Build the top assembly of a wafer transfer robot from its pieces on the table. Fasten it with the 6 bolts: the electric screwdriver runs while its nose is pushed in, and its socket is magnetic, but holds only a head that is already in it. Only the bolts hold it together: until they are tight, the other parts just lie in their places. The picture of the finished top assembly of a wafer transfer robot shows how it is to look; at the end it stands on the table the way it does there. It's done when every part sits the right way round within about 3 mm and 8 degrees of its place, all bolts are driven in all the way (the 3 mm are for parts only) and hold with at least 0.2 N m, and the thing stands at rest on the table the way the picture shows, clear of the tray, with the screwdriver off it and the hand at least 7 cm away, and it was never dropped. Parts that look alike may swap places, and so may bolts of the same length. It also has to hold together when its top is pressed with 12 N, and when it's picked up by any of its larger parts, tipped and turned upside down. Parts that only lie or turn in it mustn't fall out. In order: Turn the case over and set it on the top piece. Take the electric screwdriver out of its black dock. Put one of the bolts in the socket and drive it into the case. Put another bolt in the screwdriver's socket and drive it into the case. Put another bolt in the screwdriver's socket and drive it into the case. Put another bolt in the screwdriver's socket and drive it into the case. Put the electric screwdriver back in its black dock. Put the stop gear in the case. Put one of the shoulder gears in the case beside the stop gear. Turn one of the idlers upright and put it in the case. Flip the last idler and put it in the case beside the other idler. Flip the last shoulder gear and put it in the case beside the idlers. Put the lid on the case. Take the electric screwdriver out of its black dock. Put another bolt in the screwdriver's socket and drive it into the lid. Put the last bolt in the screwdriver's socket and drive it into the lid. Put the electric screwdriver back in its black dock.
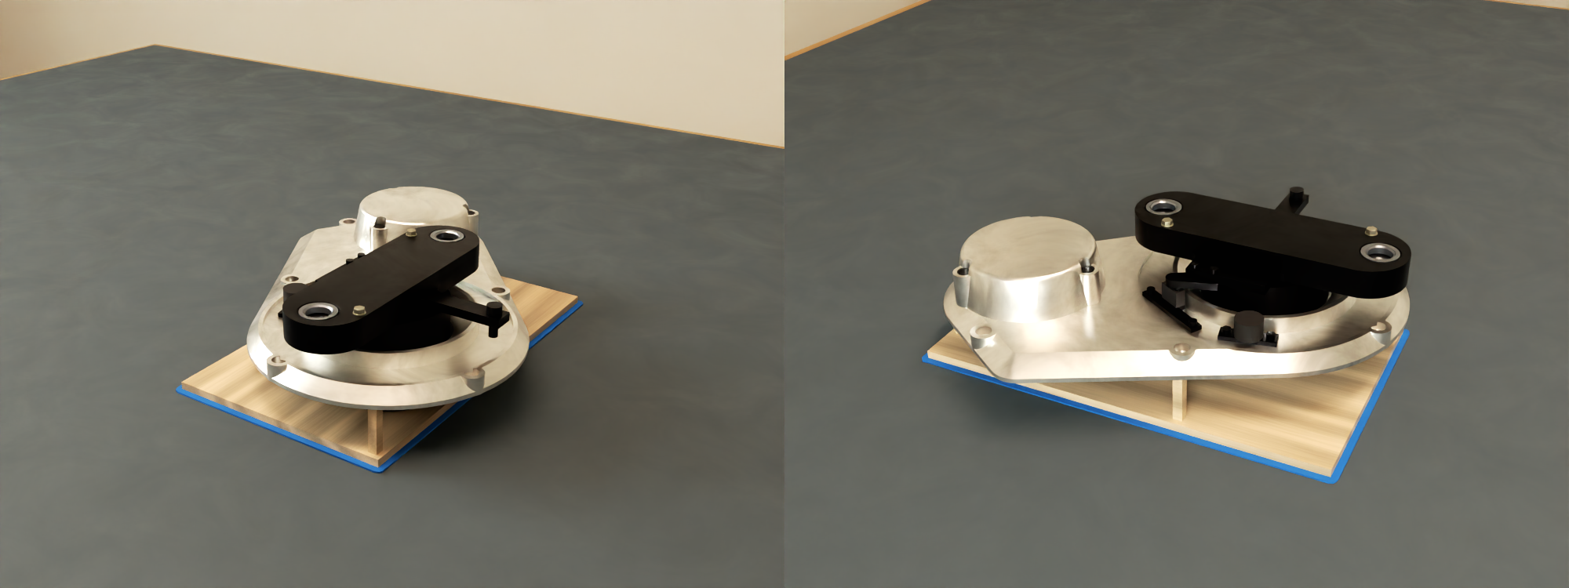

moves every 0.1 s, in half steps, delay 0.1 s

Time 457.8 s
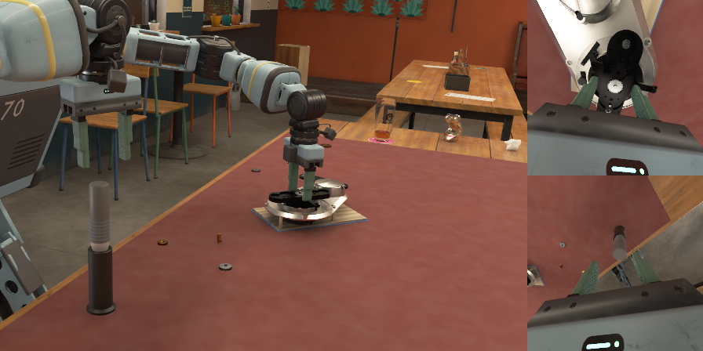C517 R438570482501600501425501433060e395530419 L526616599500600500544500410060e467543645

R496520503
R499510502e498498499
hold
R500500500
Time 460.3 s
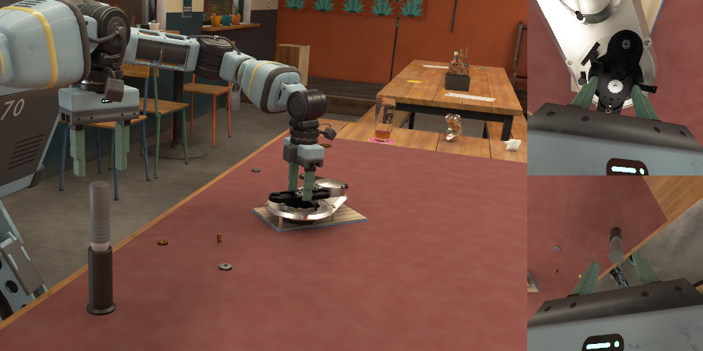C517 R438573482500600500425500434060e395531419 L526616599500600500544500410060e467543645

R496538503
R497556501
R500566500
R500564500
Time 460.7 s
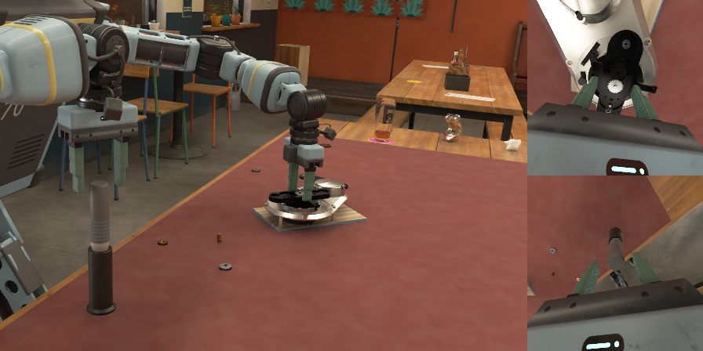C517 R437583482500600500425500434060e394537419 L526616599500600500544500410060e467543645

R499554502
R499542502
R500530500
R501516498
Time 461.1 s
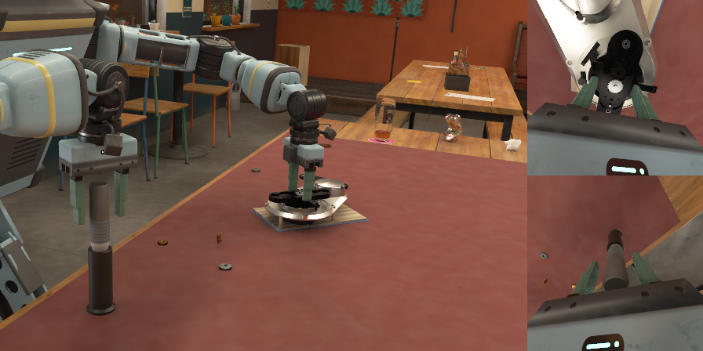C517 R437593482500600500425500434060e394541419 L526616599500600500544500410060e467543645

hold
hold
R500500500500500500460
R500500500500500500460
R500500500500500500460
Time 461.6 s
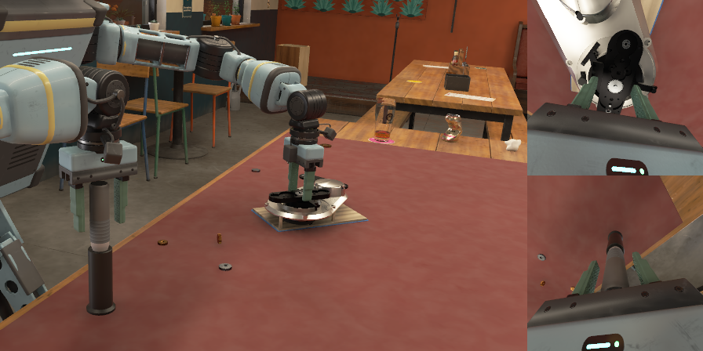C517 R437595482500600500425500434059e393542419 L526616599500600500544500410060e467543645

R500500500500500500460
R502500501500500500469
hold
hold
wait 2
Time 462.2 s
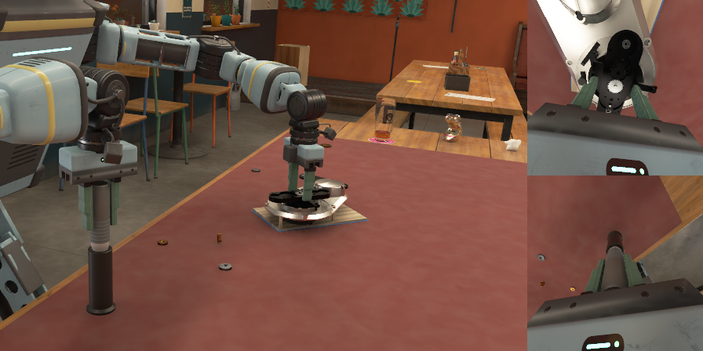C517 R437595482500600500425500434031e393542419 L526616599500600500544500410060e467543645

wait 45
R502498501 L500500500
R502484501 L500492500
R500464500e501476498 L500482500
R498438499 L502468501
R498422499 L500456500e500476504
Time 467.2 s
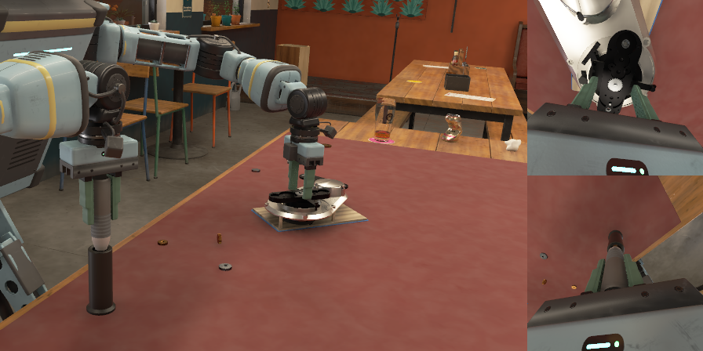C517 R437590482500600500425500433031e394538418 L526614599500600500544500410060e467542646

R500414500 L500450500
R500416500 L500452500
R500420500 L500460500
R502424501 L500466500
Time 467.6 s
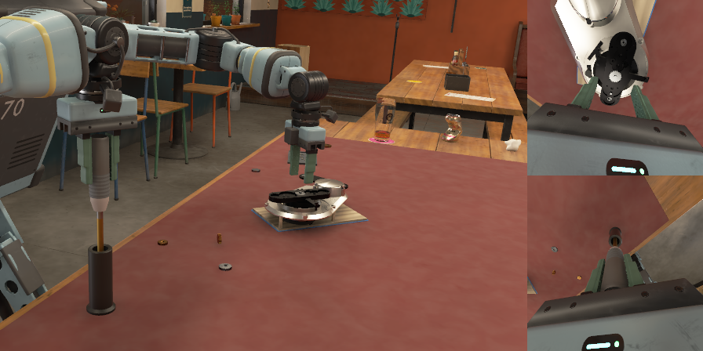C517 R437574482500600500425500434031e394531419 L526605599500600500544500410060e467538647

R501442503 L498484499
R501456503 L500494500
R500476500
hold
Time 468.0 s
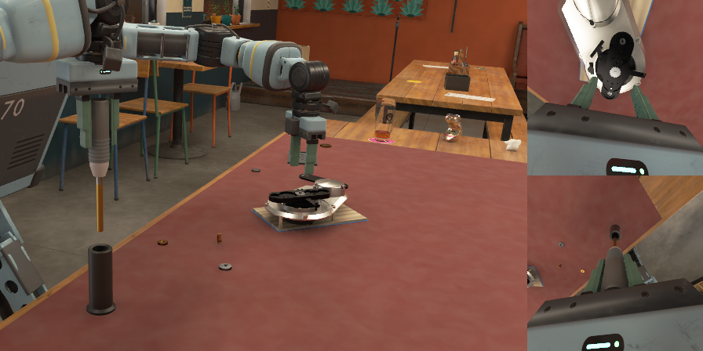C517 R437561482500600500425500433031e396525420 L526600599500600500544500410060e467536648

hold
R500498500
R500498500
hold
B500501500
B500503500
B500506500
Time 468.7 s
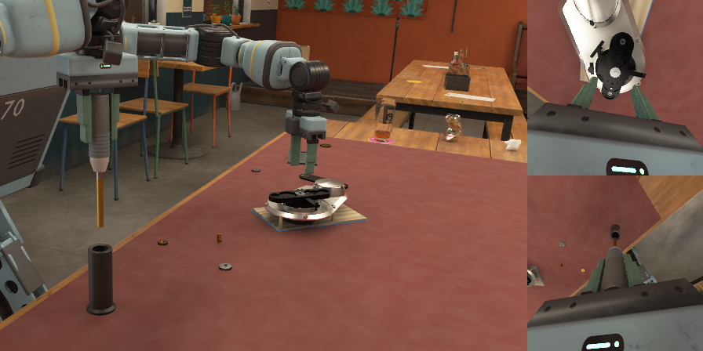C517 R437560482500600500425500434031e396525420 L526600599500600500544500410060e467536648

B500509500
B500512500
B500515500
B500517500
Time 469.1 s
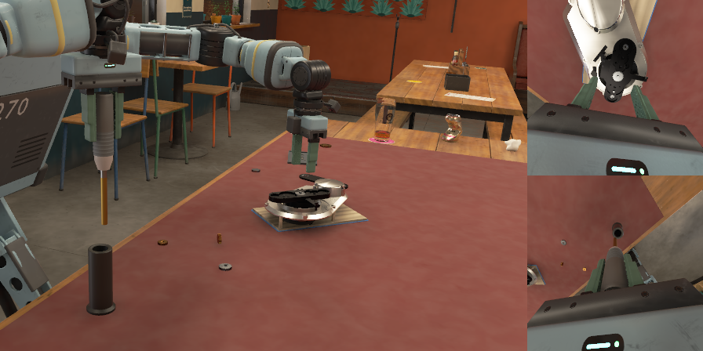C517 R438560486500600500425500434031e397525424 L527600603500600500544500410060e468536651

B500519500
B500521500
B500523500
B500525500
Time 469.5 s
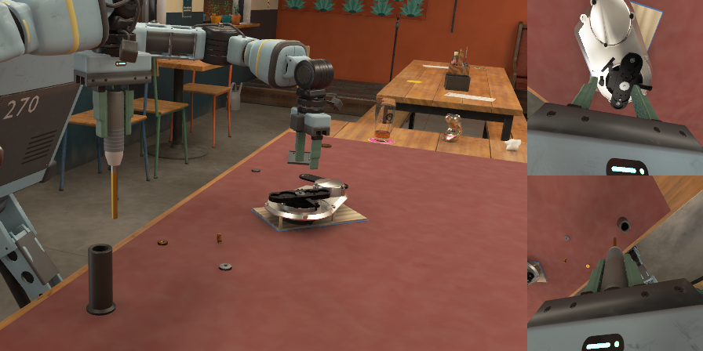C517 R441560495500600500425500434031e400525434 L530600612500600500544500410060e471536662

B500528501
B500530501
B500531500
B500532500
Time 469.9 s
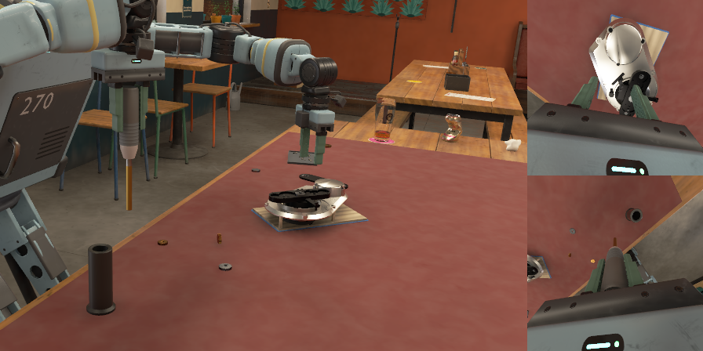C517 R445560505500600500425500433031e404525443 L533600622500600500544500410060e474536671

B500534500
B500536500
B500536500
B500537500
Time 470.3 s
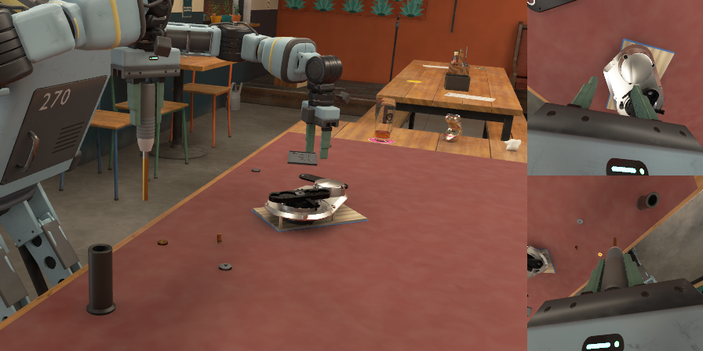C517 R449560520500600500425500433031e408525457 L538600636500600500544500410060e479536685

B500538500
B500539500
B500539501
B500540501
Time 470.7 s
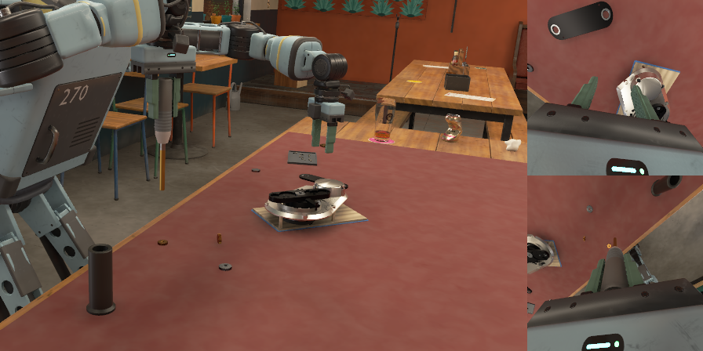C517 R455560536500600500425500433031e413525473 L543600652500600500544500410060e484536701

B500540500
B500539500
B500538500
B500538500
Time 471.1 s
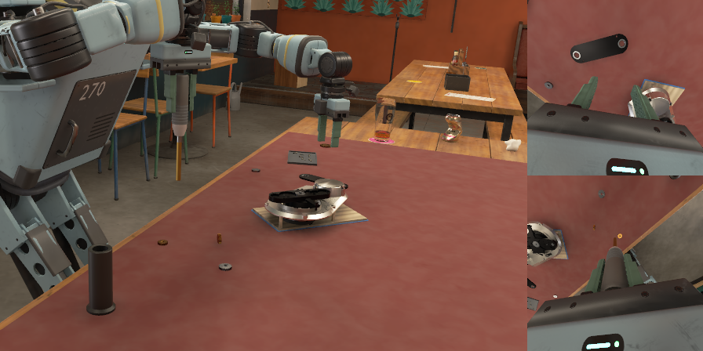C517 R461560555500600500426500433031e420525494 L549600672500600500544500410060e490536722

B500538500
B500537501
B500535501
B500534500
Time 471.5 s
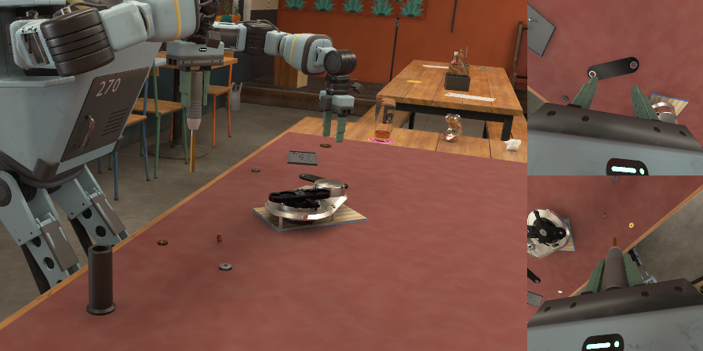C517 R465560569500600500426500433031e424525506 L554600686500600500544500410060e494536734

B500533500
B500532500
B500530500
B500528500
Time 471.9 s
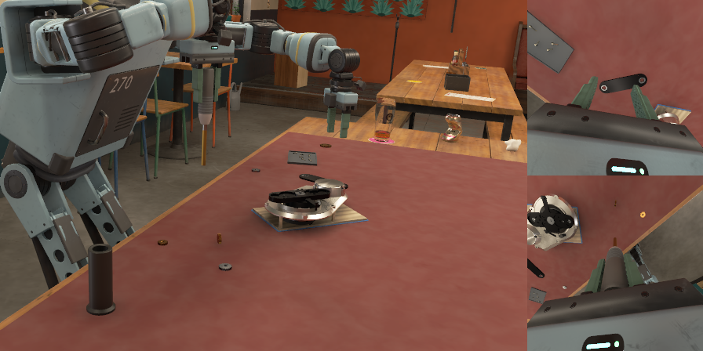C517 R470560583500600500426500433031e429525520 L558600700500600500544500410060e499536748

B500526500
B500524500
B500522500
B500519500
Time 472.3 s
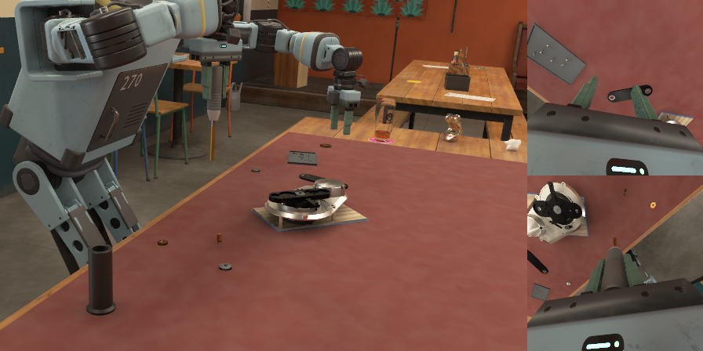C517 R473560594500600500426500433031e433525531 L562600711500600500544500410060e502536759

B500517500
B500514500
B500512500
B500510501
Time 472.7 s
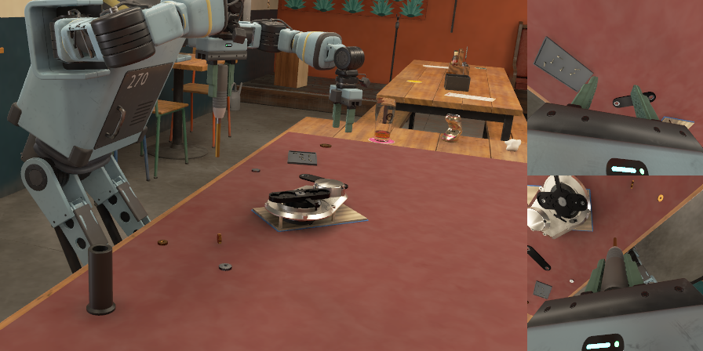C517 R476560602500600500426500433031e435525540 L564600719500600500544500410060e505536768

B500507501
B500504500
hold
hold
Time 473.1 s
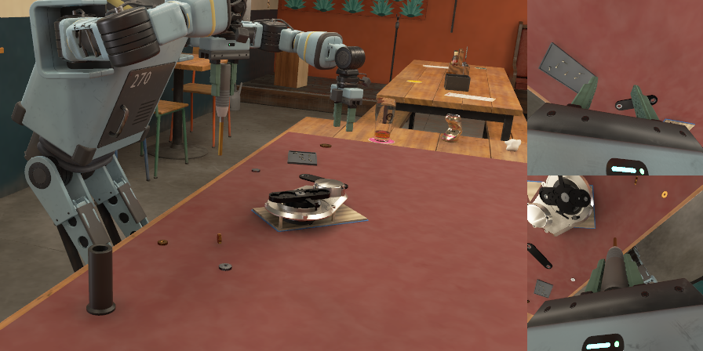C517 R477560605500600500426500433031e436525542 L565600722500600500544500410060e505536770

hold
hold
hold
hold
hold
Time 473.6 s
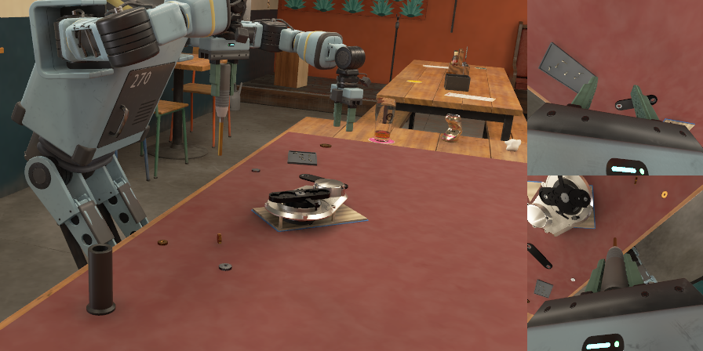C517 R477560604500600500426500433031e436525542 L565600721500600500544500410060e505536770

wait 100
R502498501 L496502503500502500462
R513492511e511484510 L484508515500508500500
R528484520e522468519 L470516530500518500500
R546472533 L453526546500530500500
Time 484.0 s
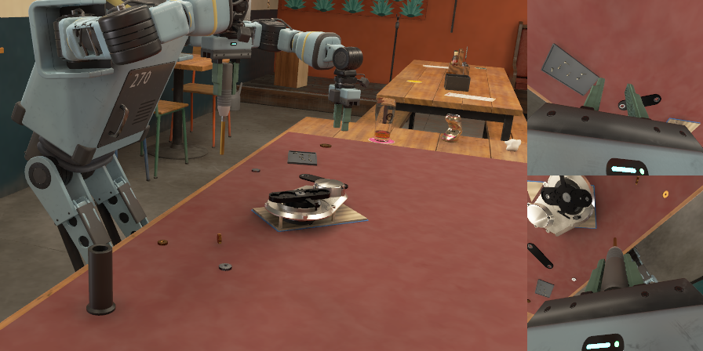C517 R479559606500600500426500433031e437524543 L563601723500600500540500408030e504536771

R558468541 L439538557500538500500
R566466547e553462552 L435544560500542500500
R569468549e547450558 L436550558500544500500
R571474550 L439556557500544500500e451514554
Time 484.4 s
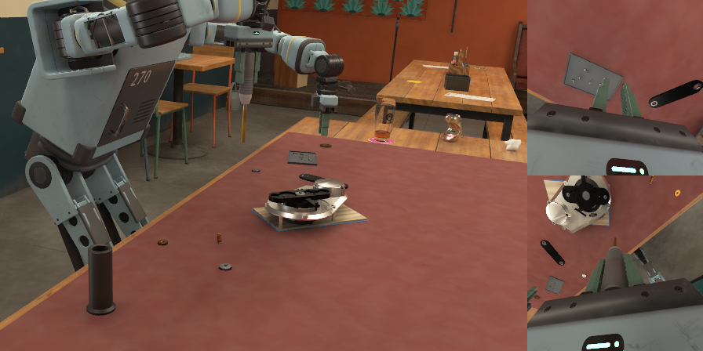C517 R492552615499600500426500433031e447516552 L549610736500600500512500401022e495538785

R571484550e549482564 L443560553499540502500
R570498552 L455564543501530503500e469522532
R572486553e542480569 L482542524499520497500
R551524536 L480550515
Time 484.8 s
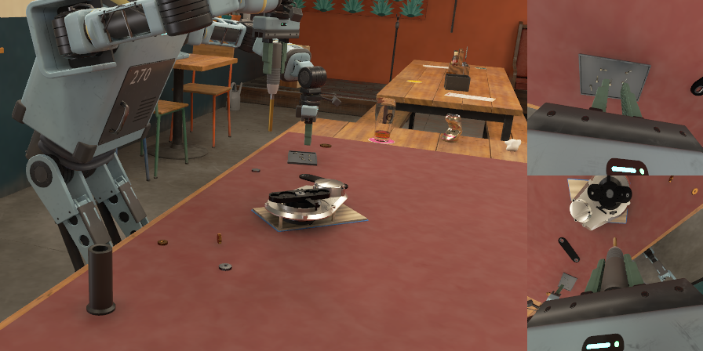C517 R509551628498600500426499433031e461512570 L538625746500600500483500401022e485542795

R535514524 L499518502
R515530510501502498500 L496516500
R504520502
R498510499 L500500500
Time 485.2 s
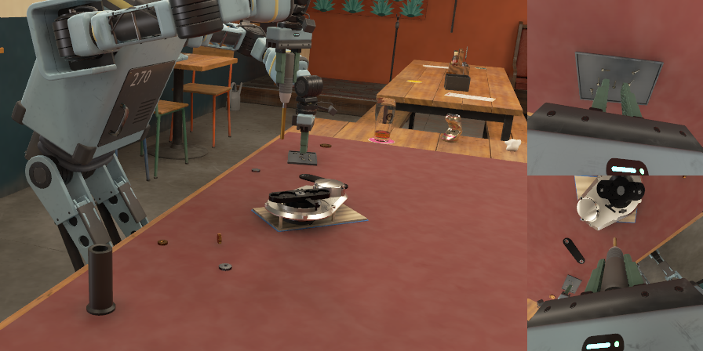C517 R514555631500600500425500434031e464513574 L538627747500600500483500401022e485542795

hold
R500498500
hold
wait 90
L500500500500502500489
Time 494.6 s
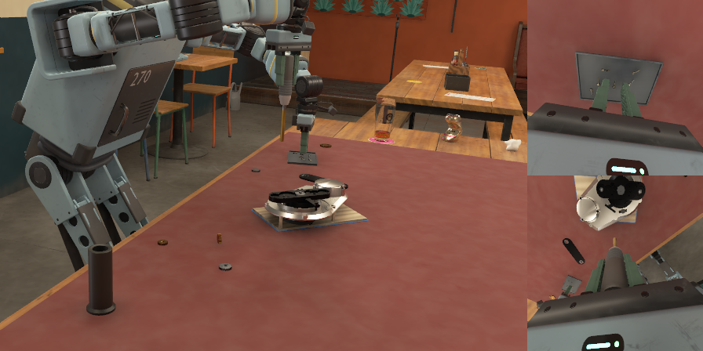C517 R514555631500600500425501434031e464514574 L538627747500600500483500401022e485542795

L500504500
L500506500
L500508500500502500500
L501510498500504500500
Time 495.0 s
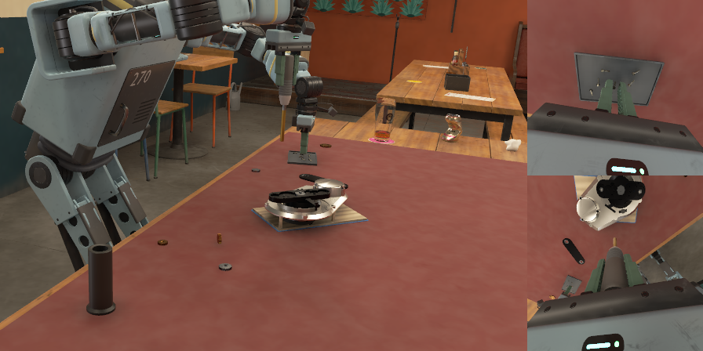C517 R514555631500600500425501434031e464514574 L538628747500600500482500402011e486542795

L501512498
L500510500
L499508502
R500498500 L500508500
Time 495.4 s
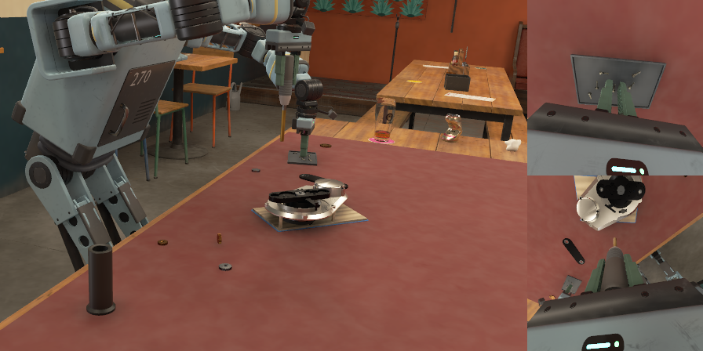C517 R514555631500600500425501434031e464514574 L538631747500600500480500402011e486543794

L500508500
L500508500
L500508500
L500506500
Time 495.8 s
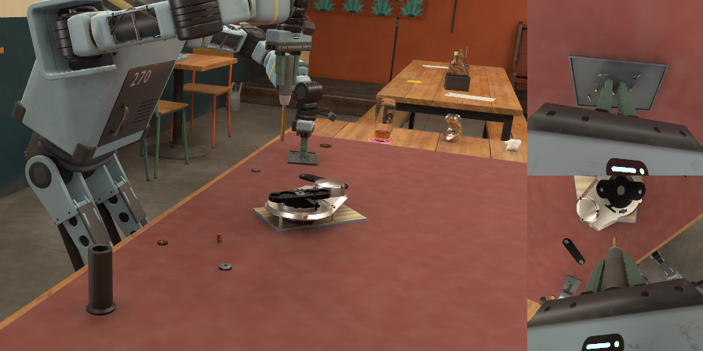C517 R514555631500600500425501434031e464514574 L538632746500600500480500402011e487544793

L500500500
hold
hold
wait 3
L500500500500500500489
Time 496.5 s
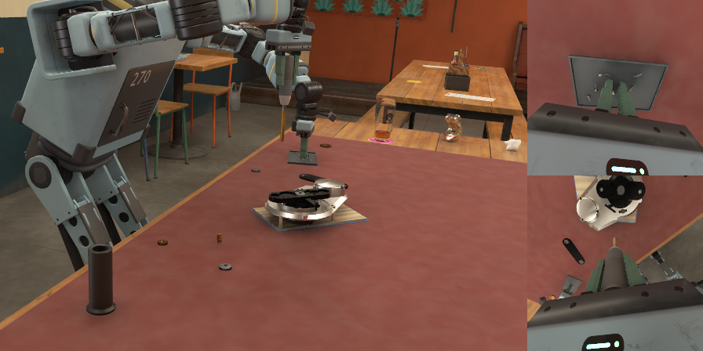C517 R514555631500600500425501434031e464514574 L538632746500600500480500402011e486544793

hold
hold
hold
hold
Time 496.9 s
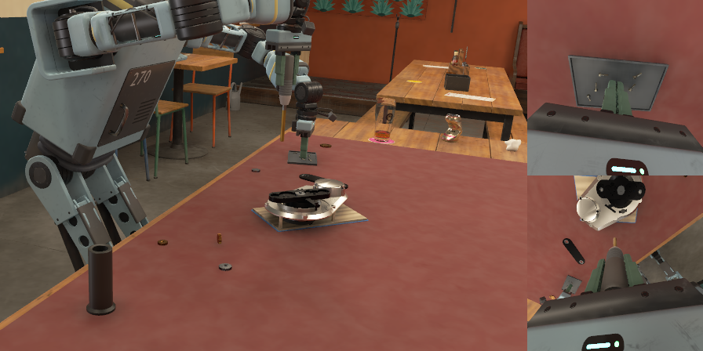C517 R514555631500600500425501434031e464514574 L538632746500600500480500402001e487544793

hold
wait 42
L500496500
L498486499
L496472494497498501500
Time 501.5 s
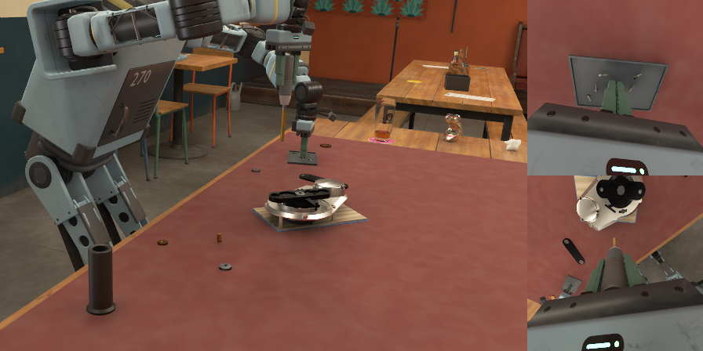C517 R514555631500600500425501434031e464514574 L538632746500600500480500402002e486544793

L493458472489490504500
L490450446480478508500
L486452420473470514500
L483456403467464517500
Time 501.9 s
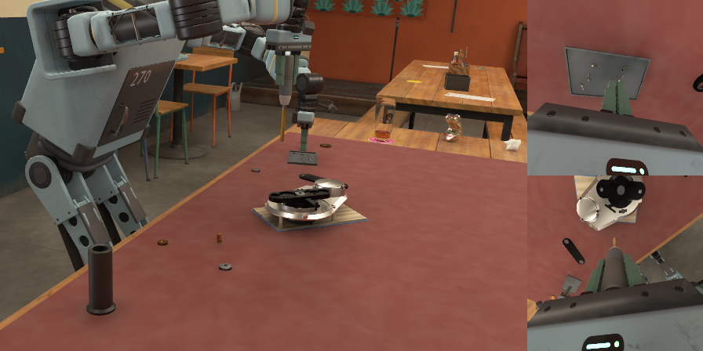C517 R514555631500600500425501434031e464514574 L537623740498600492489492401002e486542795

L480460399465462521500
L479460401466462524500e513500486
L480462399467462526500
L480462399468464529500
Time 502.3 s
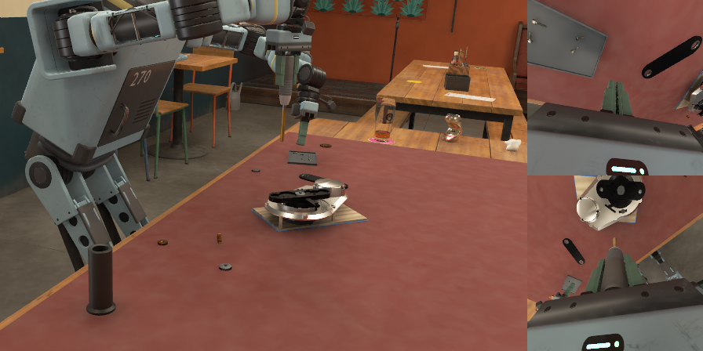C517 R514555631500600500425501434031e464514574 L532614719489593466520469407002e488542792

L478464398469464532500
L480466399468466533500e519512478
L480468399469468536500
L482472400471470537500
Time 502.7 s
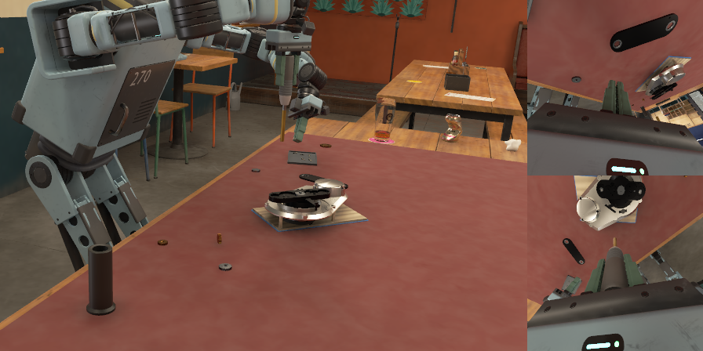C517 R514556631500600500425500434031e464514574 L528606693480576439556458429002e494546786

L481474397472472540500
L480478399473476542500
L480482399472478544500e520538454
L480484399474480545500
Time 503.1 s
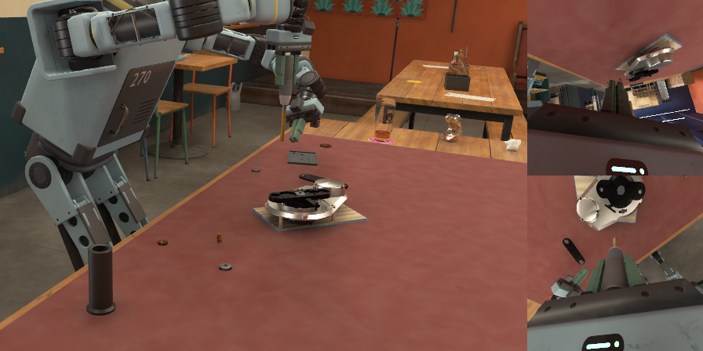C517 R514555631500600500425501434031e464514574 L524600674474557422578465448002e497551779

L480486399476482546500
L480486399476484546500
L480488404476488544500e493584437
L482492413480492537500e482590436
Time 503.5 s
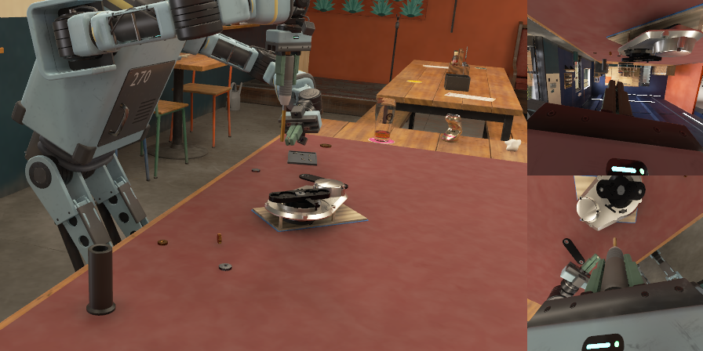C517 R514556631500600500425501434031e464514574 L520597651470531410593487465002e500563767

L482498431488496521500e484564446
L488502452
L491504469500498500500
L490504480
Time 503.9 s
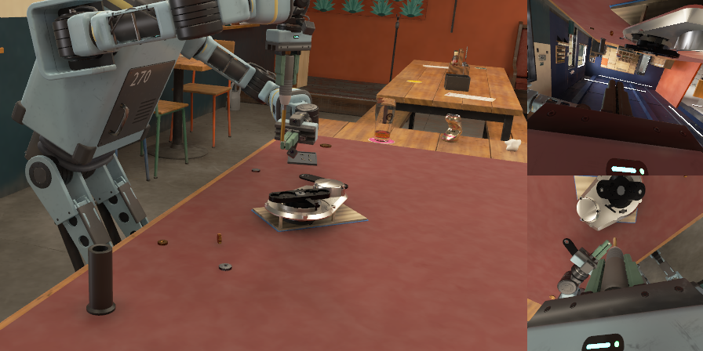C517 R514555631500600500425501434031e464514574 L516596636469516406595500469002e498576755

L494500488
hold
hold
hold
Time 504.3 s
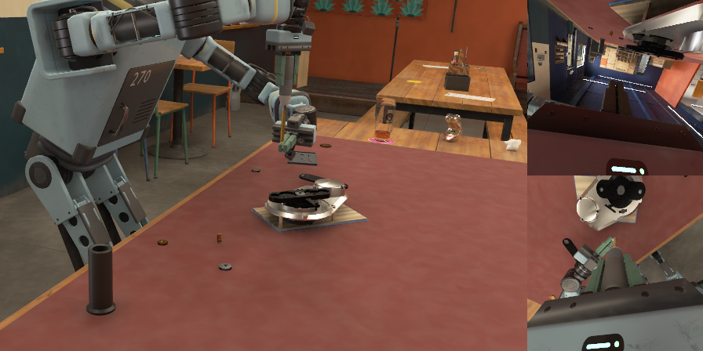C517 R514555631500600500425501434031e464514574 L515597633470517406595500469002e498577753

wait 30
L499498497
L496496494
L495494491
L495492491
L496492494
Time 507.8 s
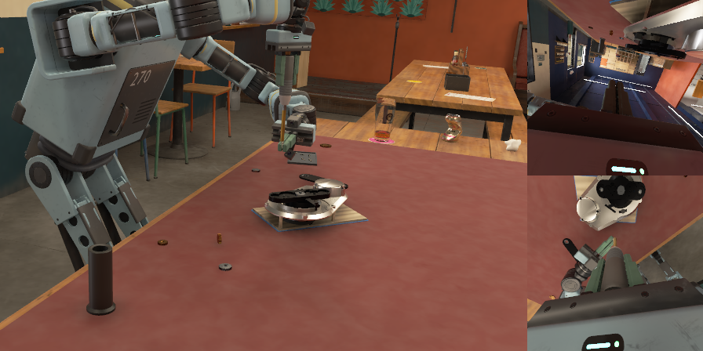C517 R514555631500600500425501434031e464514574 L515596631470517406595500469002e499576752

L499490497
L500488500
L500486500
L500486500
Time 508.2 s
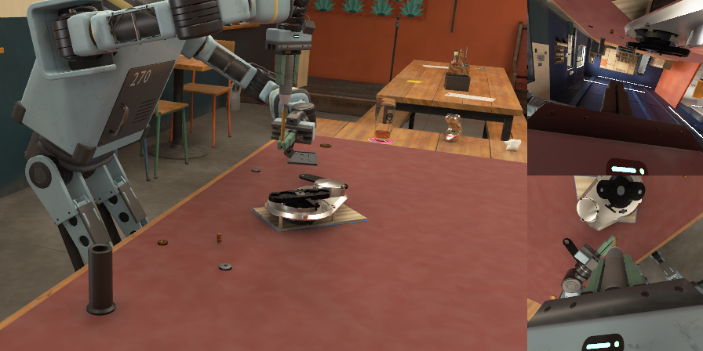C517 R514555631500600500425501434031e464514574 L514594631470517406595501469002e499575752

L501486498
hold
L498490499
hold
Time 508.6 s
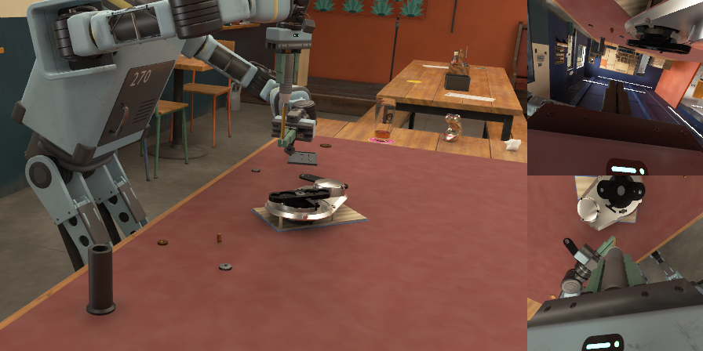C517 R514554631500600500425500434031e464513574 L514593630470518406595500469002e500574752

hold
hold
L500496500
L500504500
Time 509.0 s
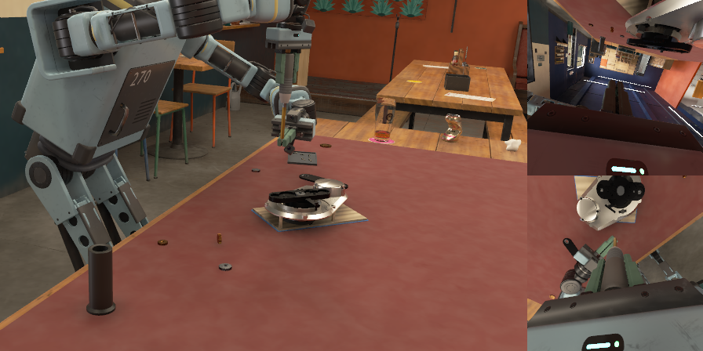C517 R514554631500600500425500434031e464513574 L514592631470518406595500469002e500574752

L500510500
L500508500
hold
hold
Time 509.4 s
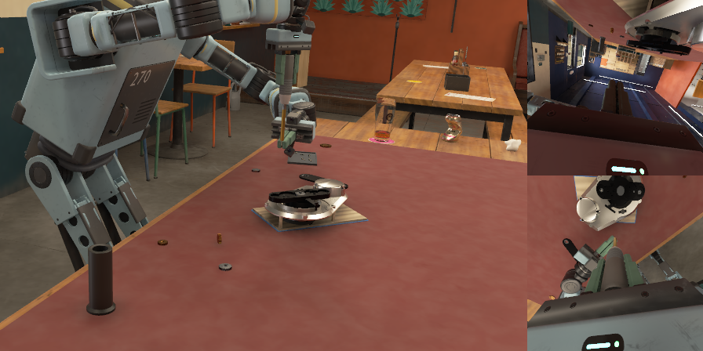C517 R514555631500600500425500434031e464514574 L514594631470517406595500469002e499575752

hold
hold
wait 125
L498500499500500500514
L498500499500500500509
